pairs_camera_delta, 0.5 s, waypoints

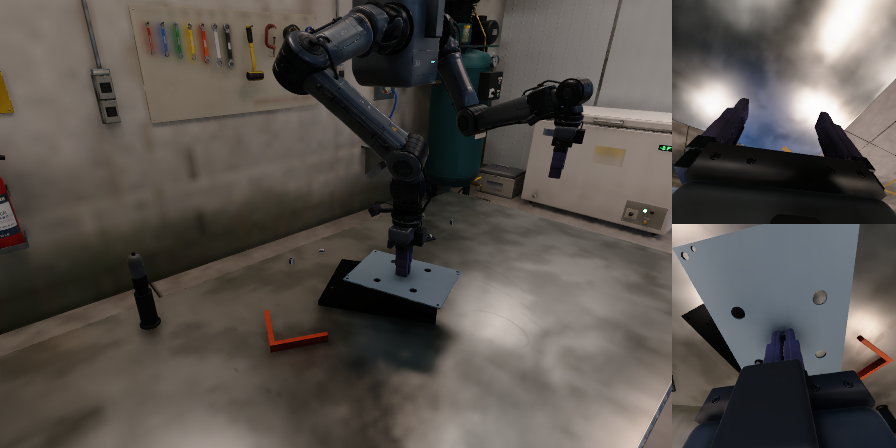R 161 109 943, 1 91 41, -51 35 -79, 7. L 625 -155 1110, 1 91 41, 53 -35 77, 94. Base. Camera 608, -1 -92 -40

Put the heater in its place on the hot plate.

R: position x=+55 y=+21 z=+86 rotation rx=-0.2 ry=-12.8 rz=-5.5 grip=-7 | L: position x=+1 y=+0 z=+0 | base forward=+0 left=+0 turn_left=+0.0
